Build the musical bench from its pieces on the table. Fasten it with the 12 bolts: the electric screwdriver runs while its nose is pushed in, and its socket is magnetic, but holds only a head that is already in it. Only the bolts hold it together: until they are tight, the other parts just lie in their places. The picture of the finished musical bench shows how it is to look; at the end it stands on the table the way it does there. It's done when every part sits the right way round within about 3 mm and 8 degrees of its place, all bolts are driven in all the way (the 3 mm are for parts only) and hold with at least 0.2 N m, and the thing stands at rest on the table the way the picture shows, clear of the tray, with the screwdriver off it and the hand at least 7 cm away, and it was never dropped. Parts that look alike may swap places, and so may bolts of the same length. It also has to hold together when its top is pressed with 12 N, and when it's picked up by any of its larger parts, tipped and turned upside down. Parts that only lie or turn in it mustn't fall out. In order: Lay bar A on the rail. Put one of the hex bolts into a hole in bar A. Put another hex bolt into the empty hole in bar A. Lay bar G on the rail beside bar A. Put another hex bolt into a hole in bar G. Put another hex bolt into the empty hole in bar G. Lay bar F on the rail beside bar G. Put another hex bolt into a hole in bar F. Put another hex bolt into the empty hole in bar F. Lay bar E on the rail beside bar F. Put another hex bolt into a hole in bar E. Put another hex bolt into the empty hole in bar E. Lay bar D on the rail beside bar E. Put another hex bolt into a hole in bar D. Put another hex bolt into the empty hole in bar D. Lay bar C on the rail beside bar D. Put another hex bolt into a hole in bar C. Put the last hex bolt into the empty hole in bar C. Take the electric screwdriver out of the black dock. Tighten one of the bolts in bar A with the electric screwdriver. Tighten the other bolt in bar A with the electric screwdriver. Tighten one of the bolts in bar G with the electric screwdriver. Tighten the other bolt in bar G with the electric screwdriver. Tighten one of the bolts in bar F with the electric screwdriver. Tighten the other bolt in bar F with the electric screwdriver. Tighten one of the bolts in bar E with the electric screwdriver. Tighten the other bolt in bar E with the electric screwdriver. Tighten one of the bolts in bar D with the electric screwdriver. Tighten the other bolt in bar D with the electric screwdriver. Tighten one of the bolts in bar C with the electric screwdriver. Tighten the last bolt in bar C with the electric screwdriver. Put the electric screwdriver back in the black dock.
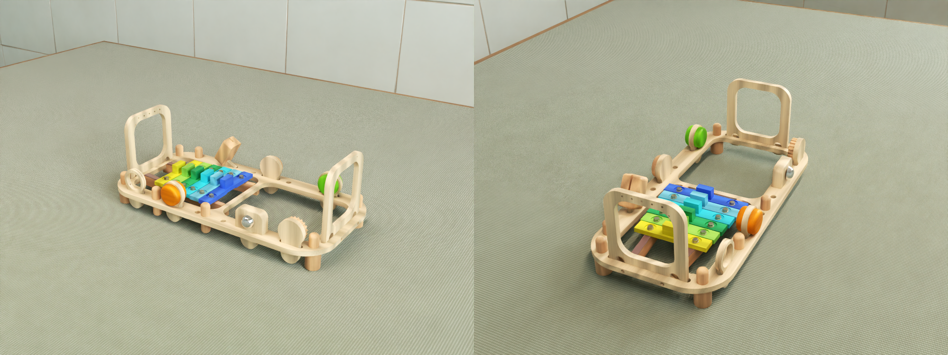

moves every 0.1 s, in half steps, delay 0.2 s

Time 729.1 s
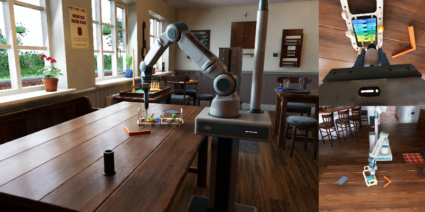C510 R480568646501600499496499400034e525459588

hold
hold
hold
R502506501
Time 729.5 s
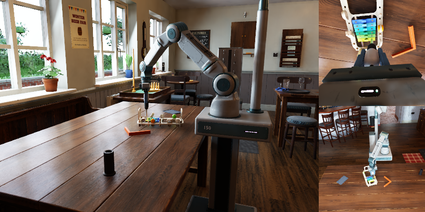C510 R479568646501600499496499400034e525460588

R502508501
R502510501
hold
hold
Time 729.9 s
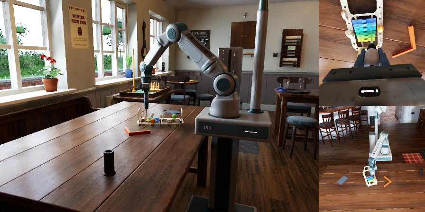C510 R479568646501600499496499400034e525460588

R500508500
hold
R502510501
hold
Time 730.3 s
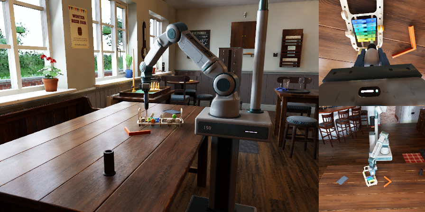C510 R479568646501600499496499400034e525460588

R501508498
hold
hold
hold
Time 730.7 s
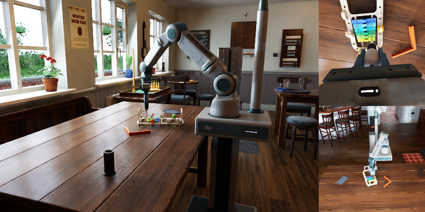C510 R479569646501600499496499400034e525460588

hold
hold
hold
hold
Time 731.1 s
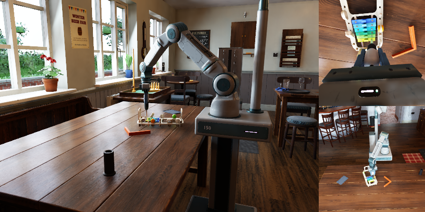C510 R479569646501600499496499400034e525460588

hold
R503508499
R502508501
hold
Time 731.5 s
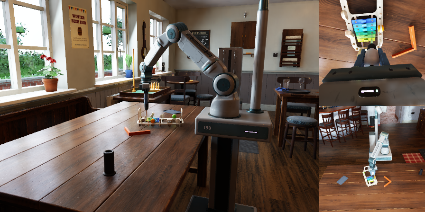C510 R479569646501600499496499400034e525460588

hold
hold
hold
hold
